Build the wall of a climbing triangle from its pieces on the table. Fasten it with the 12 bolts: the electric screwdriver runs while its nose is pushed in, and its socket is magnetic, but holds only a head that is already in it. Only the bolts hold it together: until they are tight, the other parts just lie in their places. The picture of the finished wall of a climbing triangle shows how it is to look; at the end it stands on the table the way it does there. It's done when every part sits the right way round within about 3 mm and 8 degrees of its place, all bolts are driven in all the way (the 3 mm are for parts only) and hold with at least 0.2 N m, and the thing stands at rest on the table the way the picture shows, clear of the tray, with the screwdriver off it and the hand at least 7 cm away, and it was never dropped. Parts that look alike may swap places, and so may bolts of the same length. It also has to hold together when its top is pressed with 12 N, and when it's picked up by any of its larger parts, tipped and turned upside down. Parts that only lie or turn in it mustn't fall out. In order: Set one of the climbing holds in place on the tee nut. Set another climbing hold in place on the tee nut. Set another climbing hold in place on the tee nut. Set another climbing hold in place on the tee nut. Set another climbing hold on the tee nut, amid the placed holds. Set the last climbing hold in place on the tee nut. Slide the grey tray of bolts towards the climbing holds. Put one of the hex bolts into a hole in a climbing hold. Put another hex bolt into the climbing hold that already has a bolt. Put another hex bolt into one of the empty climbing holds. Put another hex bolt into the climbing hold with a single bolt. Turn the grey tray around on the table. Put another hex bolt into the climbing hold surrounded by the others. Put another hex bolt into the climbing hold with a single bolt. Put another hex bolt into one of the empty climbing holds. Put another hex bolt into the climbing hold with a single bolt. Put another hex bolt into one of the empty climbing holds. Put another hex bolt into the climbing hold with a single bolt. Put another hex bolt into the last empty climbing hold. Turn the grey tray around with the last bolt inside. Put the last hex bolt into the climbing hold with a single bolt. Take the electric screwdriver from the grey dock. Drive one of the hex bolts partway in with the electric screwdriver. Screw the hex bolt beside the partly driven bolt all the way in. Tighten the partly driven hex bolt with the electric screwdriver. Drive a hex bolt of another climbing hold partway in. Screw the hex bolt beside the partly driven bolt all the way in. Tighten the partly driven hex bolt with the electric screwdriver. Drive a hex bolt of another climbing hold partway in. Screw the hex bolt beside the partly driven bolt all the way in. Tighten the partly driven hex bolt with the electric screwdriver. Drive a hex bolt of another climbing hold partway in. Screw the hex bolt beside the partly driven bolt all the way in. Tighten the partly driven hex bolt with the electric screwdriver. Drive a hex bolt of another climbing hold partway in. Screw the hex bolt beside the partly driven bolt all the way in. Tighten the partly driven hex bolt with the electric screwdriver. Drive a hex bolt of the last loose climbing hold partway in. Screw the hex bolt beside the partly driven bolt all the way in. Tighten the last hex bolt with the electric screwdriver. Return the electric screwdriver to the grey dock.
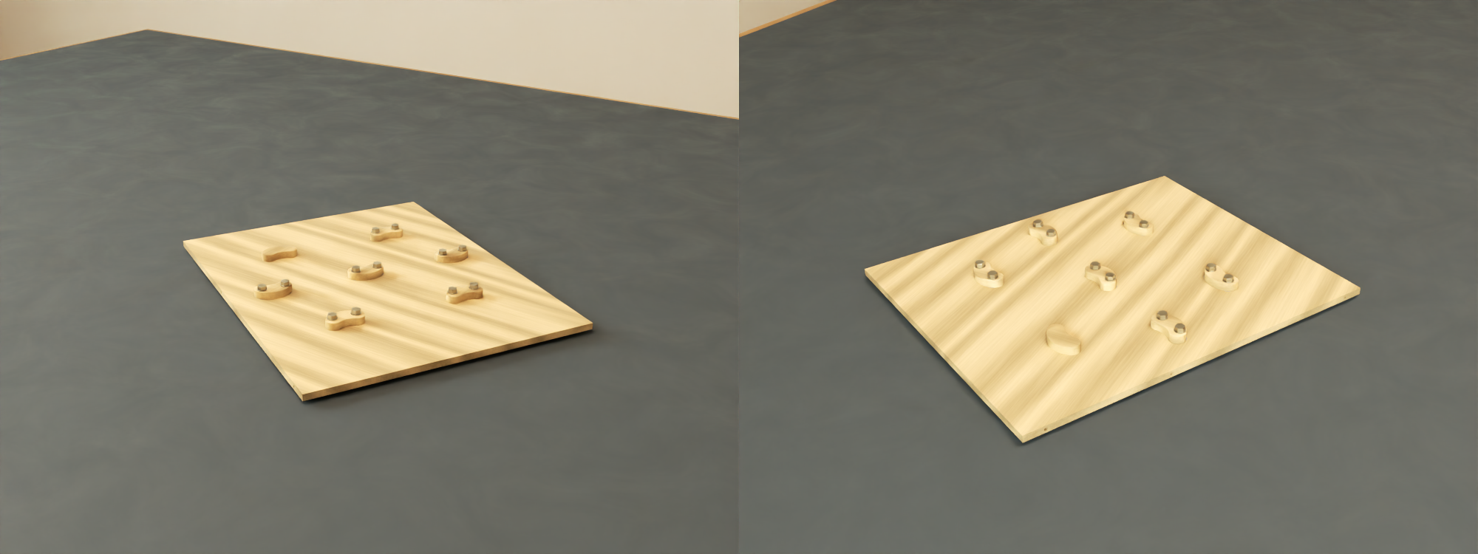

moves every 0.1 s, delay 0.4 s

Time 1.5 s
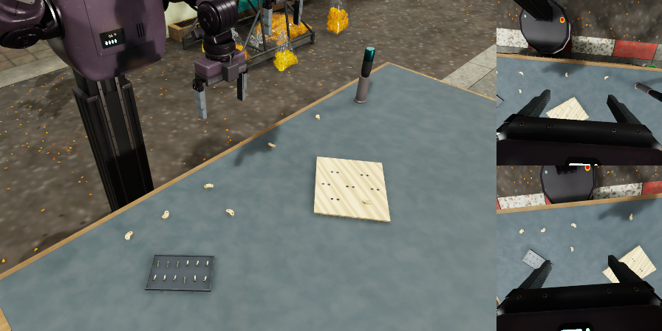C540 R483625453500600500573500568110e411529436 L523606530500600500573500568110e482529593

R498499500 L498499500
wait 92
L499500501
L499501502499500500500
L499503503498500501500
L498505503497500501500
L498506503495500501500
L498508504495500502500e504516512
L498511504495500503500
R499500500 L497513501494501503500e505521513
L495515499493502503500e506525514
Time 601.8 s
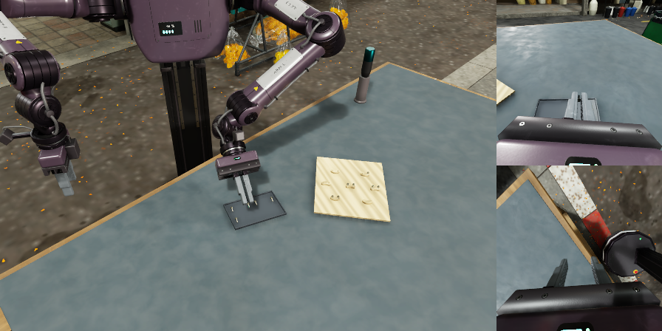C540 R392660422500600500477500597044e347570477 L499681429526553419404506472006e550599503

L536500519518512485500
L536502520519513486500
L536502519519514488500
L536501518518514489500
L536499517518515489500e509483514
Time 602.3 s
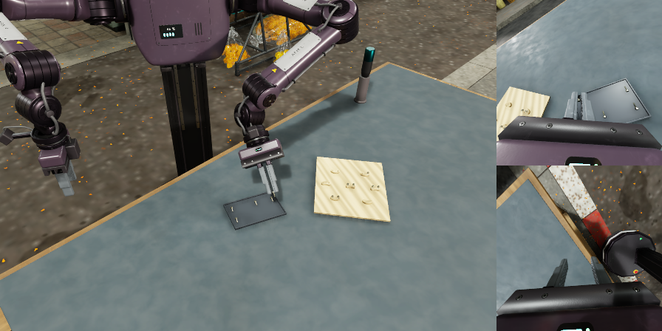C540 R392660422500600500477500597044e347571477 L516680437528568432407536498006e560592512

L536498517519516490500
L535499517519516491500e507492513
L534500518518516491500e507501514
L535499518518516492500
L534500519519517493500
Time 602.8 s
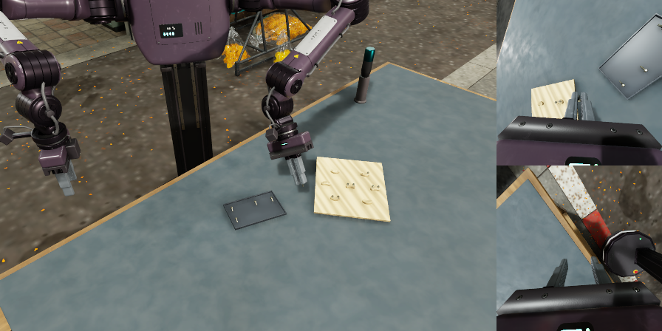C540 R392660422500600500477500597044e347570477 L536680447530582451423551538006e567583521

L534500518519518494500e504501507
L535500518519518495500
L536501519519517496500
L535499519518517497500
L532498517517517498500
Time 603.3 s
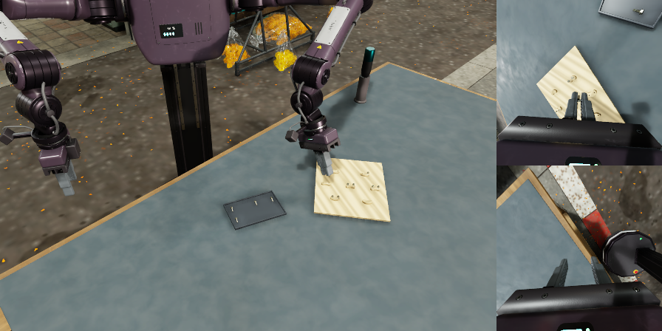C540 R393660422500600500477500597044e347570477 L557680458531592475452538579006e572581531

L527501515516516498500
L521506512513513499500
L515510509509509499500
L508512506505504499500
L502510503
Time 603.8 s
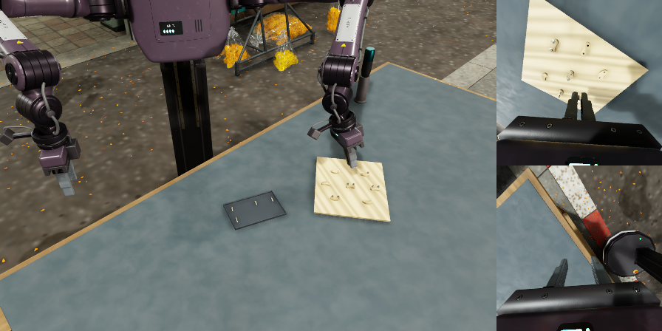C540 R393660422500600500477500597044e347570476 L574680466531595495480512597006e572579532

L500505502
hold
L499499501
hold
hold
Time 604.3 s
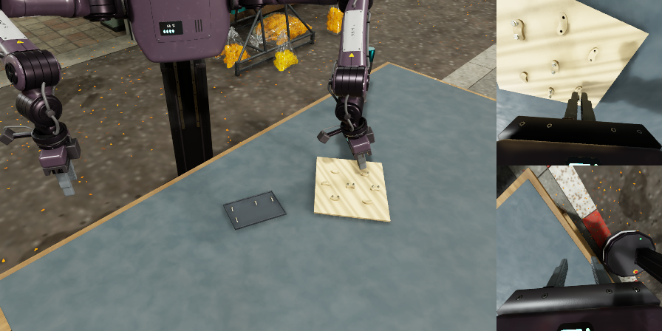C540 R393660422500600500477500597044e347570476 L581686470533594505494497600006e571581529

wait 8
L500499501500501500500
hold
hold
hold
hold
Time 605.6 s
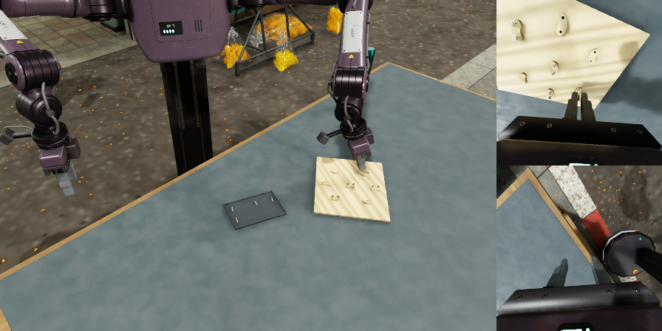C540 R393660422500600500477500597044e347570476 L581686470533594504494497600006e571581529

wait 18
L499500501
L499502501
L498505501
L498508501
L499508501
L500505501
L500503501
hold
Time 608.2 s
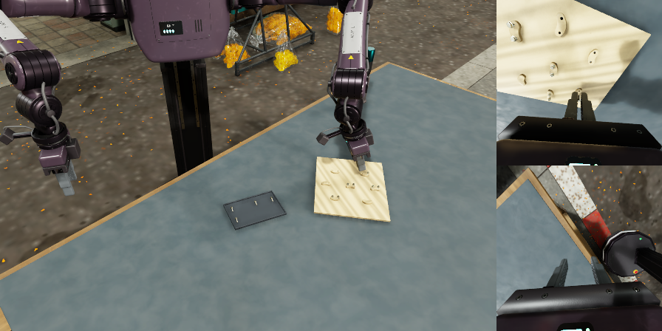C540 R393660422500600500477500597044e347570476 L581687470533594504494497600006e571582528

L499501501
hold
hold
hold
hold
